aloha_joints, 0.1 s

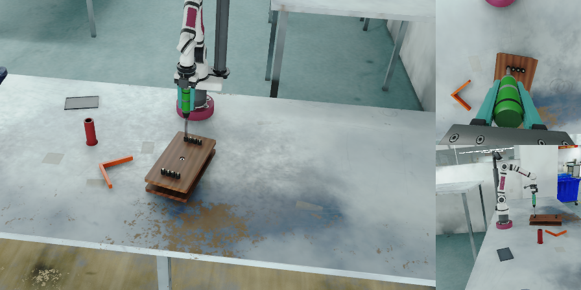R joints -2 5 115 -20 71 -7, 314 10 229, 1 -1 -100, 17 99 -1, 34. Camera 1758 244 1191, -79 -6 -62, -11 99 4
[-0.035, 0.088, 2.004, -0.345, 1.234, -0.129, 0.42]

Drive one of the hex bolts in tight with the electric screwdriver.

[-0.031, 0.085, 2.003, -0.343, 1.239, -0.137, 0.00]
